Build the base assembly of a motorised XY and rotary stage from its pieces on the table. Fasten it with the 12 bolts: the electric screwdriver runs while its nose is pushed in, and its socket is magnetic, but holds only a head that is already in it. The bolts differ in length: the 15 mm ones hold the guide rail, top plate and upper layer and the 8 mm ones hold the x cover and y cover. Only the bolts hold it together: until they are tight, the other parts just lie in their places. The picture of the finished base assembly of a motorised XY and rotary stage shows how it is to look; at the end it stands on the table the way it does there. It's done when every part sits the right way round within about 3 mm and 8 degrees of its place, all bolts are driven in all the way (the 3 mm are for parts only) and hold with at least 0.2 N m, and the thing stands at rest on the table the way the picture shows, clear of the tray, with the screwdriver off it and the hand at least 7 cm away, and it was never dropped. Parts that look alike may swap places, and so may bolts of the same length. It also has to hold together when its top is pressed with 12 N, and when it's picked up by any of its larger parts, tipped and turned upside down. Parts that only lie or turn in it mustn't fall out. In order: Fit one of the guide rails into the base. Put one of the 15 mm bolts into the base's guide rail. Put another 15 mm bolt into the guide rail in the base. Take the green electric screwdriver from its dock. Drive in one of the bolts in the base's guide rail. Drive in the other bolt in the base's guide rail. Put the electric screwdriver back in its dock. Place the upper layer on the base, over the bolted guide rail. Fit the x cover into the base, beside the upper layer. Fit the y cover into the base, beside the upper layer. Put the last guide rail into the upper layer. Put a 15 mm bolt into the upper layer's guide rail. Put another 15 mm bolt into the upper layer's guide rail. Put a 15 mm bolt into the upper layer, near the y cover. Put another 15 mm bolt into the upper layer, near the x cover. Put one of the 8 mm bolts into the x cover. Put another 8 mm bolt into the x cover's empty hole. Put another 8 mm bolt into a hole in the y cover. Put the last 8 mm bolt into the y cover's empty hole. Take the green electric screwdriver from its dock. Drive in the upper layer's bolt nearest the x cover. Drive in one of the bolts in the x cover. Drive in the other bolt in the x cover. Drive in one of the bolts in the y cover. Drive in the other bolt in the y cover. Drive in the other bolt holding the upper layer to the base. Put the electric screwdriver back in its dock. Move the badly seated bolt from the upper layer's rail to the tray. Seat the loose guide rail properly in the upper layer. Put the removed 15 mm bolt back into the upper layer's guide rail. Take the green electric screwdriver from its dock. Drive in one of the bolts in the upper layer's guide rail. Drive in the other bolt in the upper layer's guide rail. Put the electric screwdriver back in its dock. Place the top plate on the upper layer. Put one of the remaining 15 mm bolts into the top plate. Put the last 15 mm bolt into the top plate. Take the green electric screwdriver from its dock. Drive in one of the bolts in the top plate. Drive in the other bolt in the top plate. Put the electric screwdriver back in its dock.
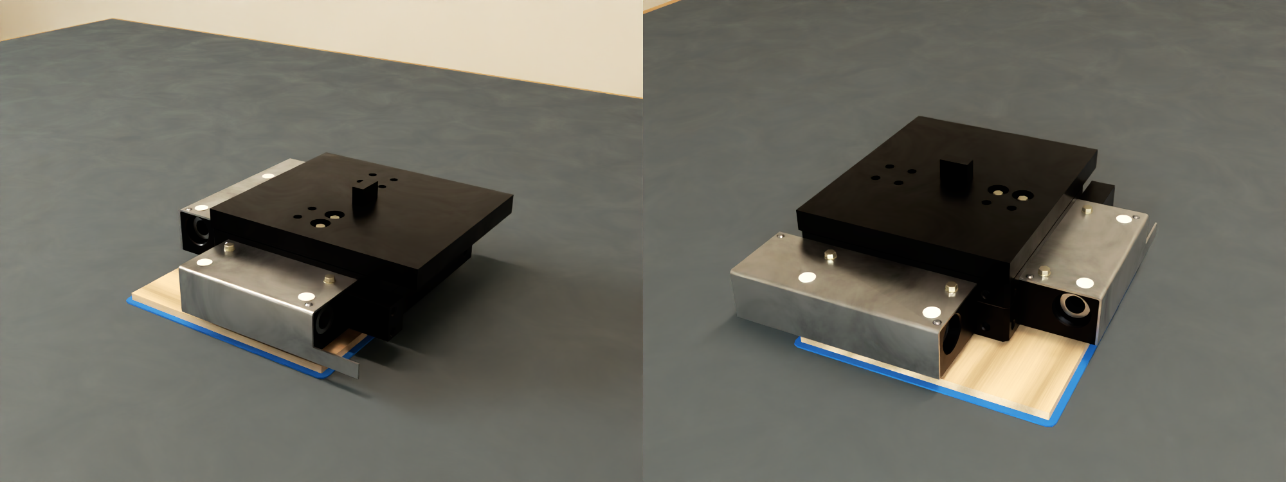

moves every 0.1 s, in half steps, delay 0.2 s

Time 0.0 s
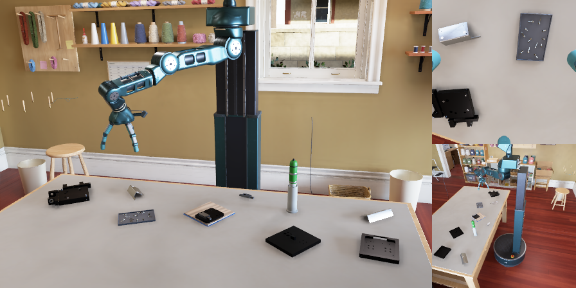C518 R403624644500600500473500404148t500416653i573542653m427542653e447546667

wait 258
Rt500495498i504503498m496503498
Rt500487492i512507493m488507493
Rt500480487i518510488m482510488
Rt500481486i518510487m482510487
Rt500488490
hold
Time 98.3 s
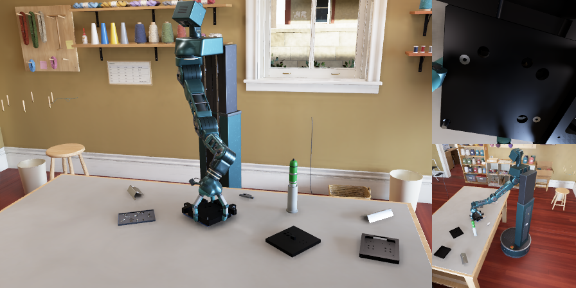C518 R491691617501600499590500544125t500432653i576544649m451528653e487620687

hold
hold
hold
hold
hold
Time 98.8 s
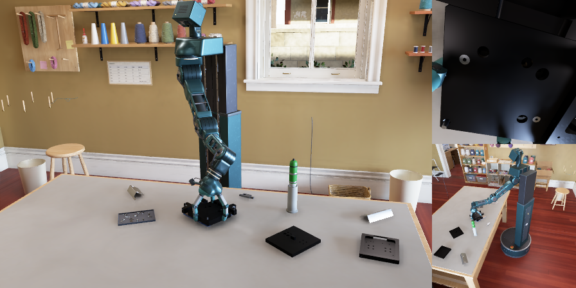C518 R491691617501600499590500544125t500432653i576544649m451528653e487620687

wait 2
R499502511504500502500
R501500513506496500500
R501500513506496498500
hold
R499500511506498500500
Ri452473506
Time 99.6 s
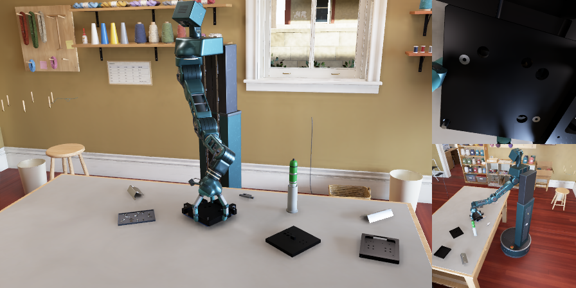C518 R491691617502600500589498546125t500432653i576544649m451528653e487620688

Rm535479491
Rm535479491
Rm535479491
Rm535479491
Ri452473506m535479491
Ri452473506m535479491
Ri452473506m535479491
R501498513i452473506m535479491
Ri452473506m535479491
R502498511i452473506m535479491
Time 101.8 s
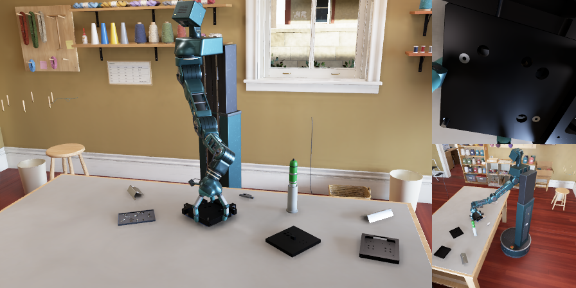C518 R492691616503600500588498547123t500432653i575544649m452528653e487619687

R498522513504502502500t500533497i450471503m537479489
R499520514i450471504
Rt500534498i449471504
Ri449470504m537479489
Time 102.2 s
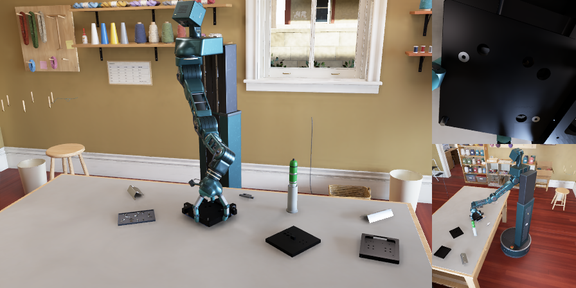C518 R492692616503600499588497547123t500432652i575543649m453527653e487618687

Rt500535498i448470504
hold
hold
hold
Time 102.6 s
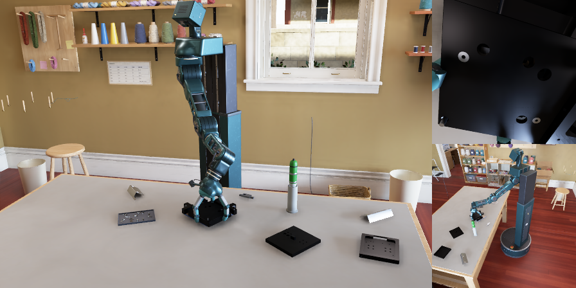C518 R492692616503600499588498547123t500432652i576544648m453527652e487619687

Rt500533498i453473505m535479490
R499520514504502502500t500516501i476486507m518490498
R499518514t500499500i500500501m500500501
Ri500500501m499500500
Rt500499500i502501500m499500500
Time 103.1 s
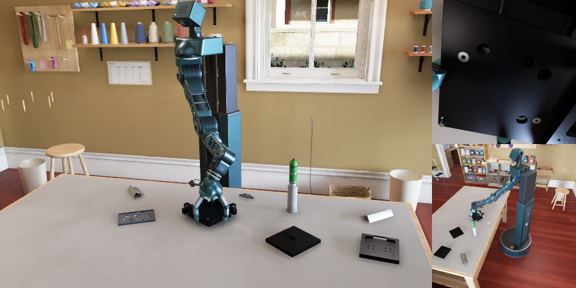C518 R492692616503600498588498547124t500432652i576544648m453527652e487619687

R499514511t500501501i499499502m501500500
Rt500500501i500500502m499501500
Rt500495501i501500501m488507500
Rt500489500i503502498m475514498
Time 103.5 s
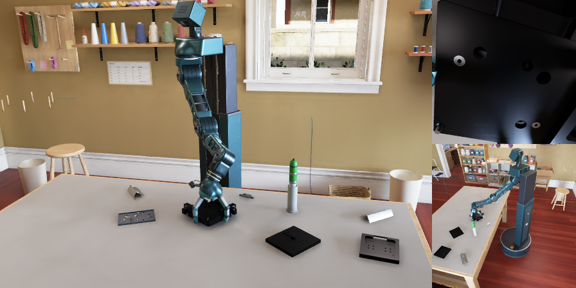C518 R492693617503600499588498547133t500427652i581547647m449529653e487620687

Rt500485498i507504494m474515496
R498508504503502500500t500481494i511506491m483510495
Rt500487494i508504493
Rt500492495i501501498m498501499
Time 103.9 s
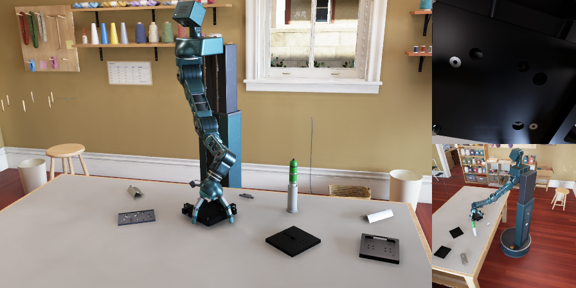C518 R492694618502600500588498547148t500415652i586549644m424544651e487619687

Rt500500499i497498502
Rt500503502i496498503
Rt500504502i496498504
Ri496497504
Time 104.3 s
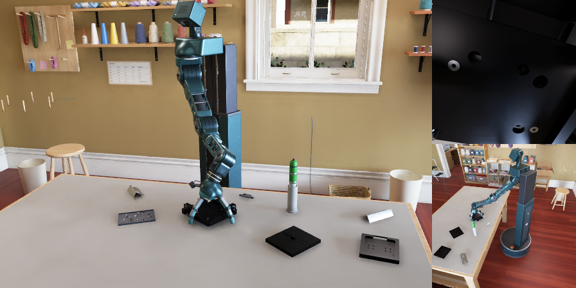C518 R492694618502600501589498546148t500405646i588551641m420546649e487619687

Rt500502501i496497504
Ri496498503
Rt500502501i496498503
Ri496498503
Ri496498503
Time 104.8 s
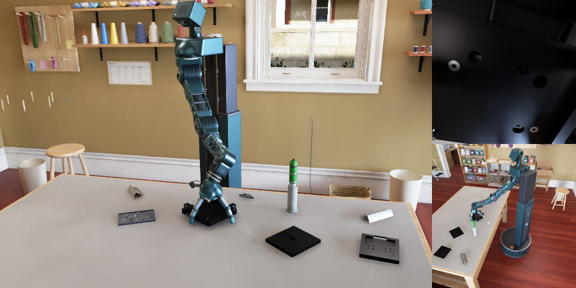C518 R491694618502600501589498546148t500408648i584548645m420546649e487619687

Ri495497503
Ri496498502
hold
Ri496498502
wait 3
Ri496498501
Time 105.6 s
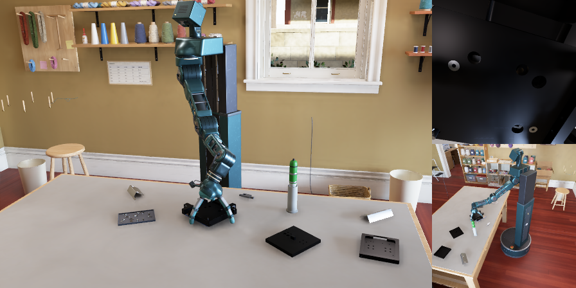C518 R492694618502600501589498546148t500409649i581547647m420546649e487618687

hold
hold
hold
Ri497498502
hold
hold
hold
hold
hold
hold
hold
Ri498499502
hold
hold
Rt500499500
Rt500499500
Rt500501500
Rt500501500
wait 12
Ri497498501
hold
hold
Ri498499501
hold
hold
hold
hold
hold
hold
hold
hold
hold
hold
hold
Ri499499502
hold
Rt500500501
Ri498499501
hold
hold
Rt500500499i498499501
hold
hold
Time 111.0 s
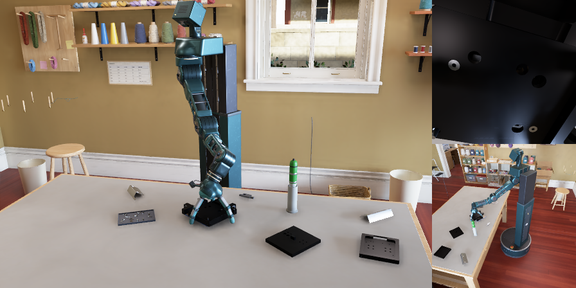C518 R492694618502600501589498546148t500409649i582547647m420546649e487618687

Ri497498501
hold
hold
hold
hold
hold
Rt500501501
hold
hold
hold
hold
Ri498499502
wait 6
Rt500500499i497498502
hold
hold
Ri497498501
Rt500500501
hold
hold
hold
hold
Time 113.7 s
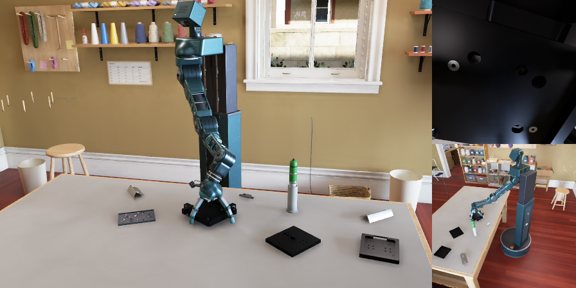C518 R492694618502600501589498546148t500409649i581547647m420546649e487618687

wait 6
Rt500500499
hold
hold
hold
Rt500500501
hold
hold
hold
hold
hold
Ri498499502
hold
R500492500
R500474500501502501500i497498502
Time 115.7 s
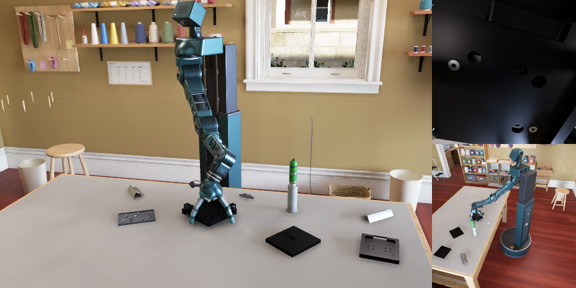C518 R492694618502600501589498546148t500409649i581547647m420546649e487618687

R501452499
R501436499501502501500
R500438503i500500499
R500448503
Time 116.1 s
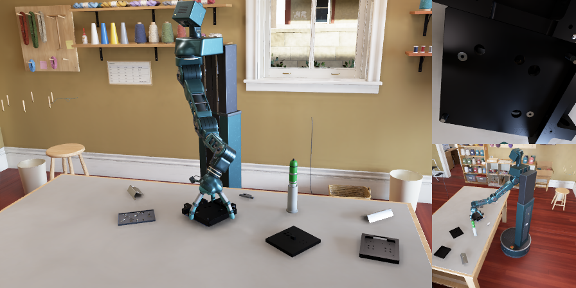C518 R492687618501600502589498546148t500409649i579546649m420546649e487620687

R500466503i501500500
R500484500
hold
hold
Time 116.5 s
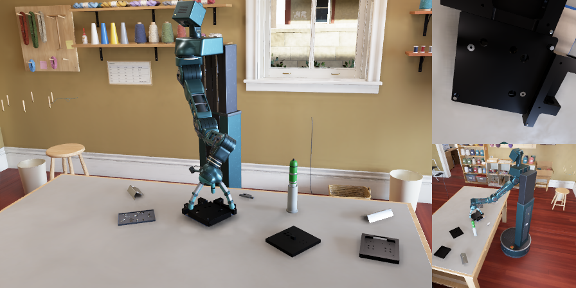C518 R492678618501600502589498545148t500409649i580546648m420546649e487621688

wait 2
Rt500501500i499499500m501499500
Rt500503502i497498502m503498502
Rt500505503i495497503m505497503
Rt500506503i495497503m505497503
hold
